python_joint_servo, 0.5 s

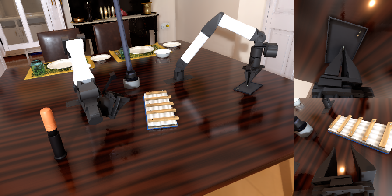R joints 2 28 106 75 35 58, 326 -129 99, -31 81 -50, 94 34 -3, 45. L joints -46 36 78 66 89 67, 370 562 29, 0 -2 -100, -92 -40 0, 6. Camera 1188 -324 542, -84 29 -46, 36 93 -7
right.servo_j([0.037, 0.490, 1.855, 1.306, 0.604, 1.006])
right.gripper.move(0.045)
left.servo_j([-0.809, 0.627, 1.367, 1.157, 1.555, 1.176])
left.gripper.move(0.006)

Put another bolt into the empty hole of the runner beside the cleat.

left.servo_j([-0.817, 0.628, 1.401, 1.120, 1.554, 1.270])
left.gripper.move(0.000)
